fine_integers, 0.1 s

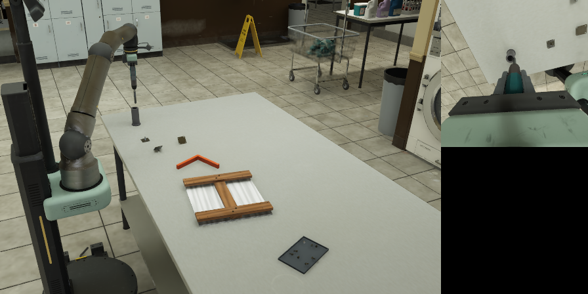R 389 517 266, 0 -1 -100, -17 -99 1, 27. Base. Camera -35 -1540 919, 36 82 -45, 92 -40 0
38880,51719,26563,31221,-2631,28,2697,0,0,0

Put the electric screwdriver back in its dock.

38676,52852,26537,31275,-2612,43,107,0,1,0
